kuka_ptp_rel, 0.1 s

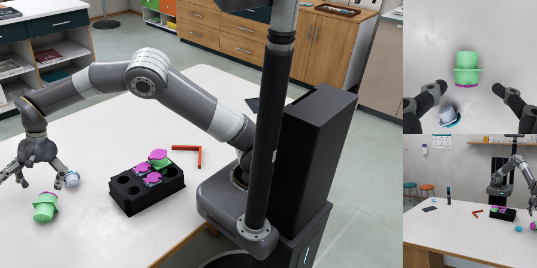R joints -50 44 -19 76 7 67 -43, 576 459 134, 1 18 -98, 66 74 14, 79, tips 0 -52 175, 30 125 157, 0 50 178, -30 125 157. Torso joints 678. Base. Camera -377 686 915, 57 -59 -57, -71 -70 1

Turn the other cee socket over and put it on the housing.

PTP_REL {A1 5.10, A2 2.02, A3 3.04, A4 -2.59, A5 2.24, A6 4.96, A7 -5.05}
GRIP(79.4)
